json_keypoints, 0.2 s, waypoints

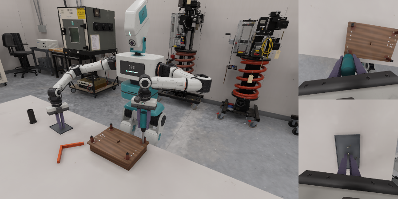R 487 -377 19, 1 5 -100, -96 29 0, 10. L 402 250 189, 0 0 -100, 26 -97 0, 37. Base. Camera 1070 628 687, -81 -42 -40, -48 88 4
{"right": {"points": [486.0, -382.7, 138.9, 501.8, -381.0, 19.0, 472.8, -372.1, 19.1]}, "left": {"points": [401.6, 250.6, 309.2, 408.9, 222.9, 189.2, 394.3, 278.0, 189.2]}, "base": [0.0, 0.0, 0.000]}

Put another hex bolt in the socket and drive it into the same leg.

{"right": {"points": [486.0, -382.6, 134.9, 501.8, -381.0, 15.0, 472.8, -372.2, 15.1]}, "left": {"points": [401.4, 251.0, 305.4, 405.0, 241.2, 185.4, 399.8, 260.5, 185.3]}}
